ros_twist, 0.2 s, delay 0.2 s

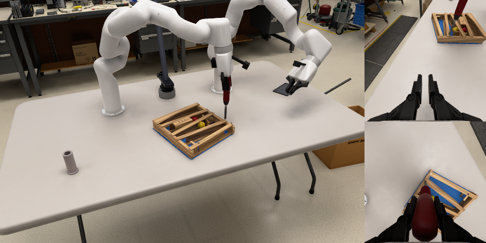R 459 158 249, 8 11 -99, 78 -63 -1, 34. L 504 479 180, 23 -76 -60, -95 -30 1, 12. Camera 1566 -414 833, -81 26 -53, 33 94 -4

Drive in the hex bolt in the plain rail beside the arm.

right_twist: {linear: {x: -0.007, y: -0.001, z: -0.003}, angular: {x: 0.00, y: 0.00, z: 0.00}}
right_gripper: {position: 0.000}
left_twist: {linear: {x: 0.000, y: 0.000, z: 0.000}, angular: {x: 0.00, y: 0.00, z: 0.00}}
left_gripper: {position: 0.012}
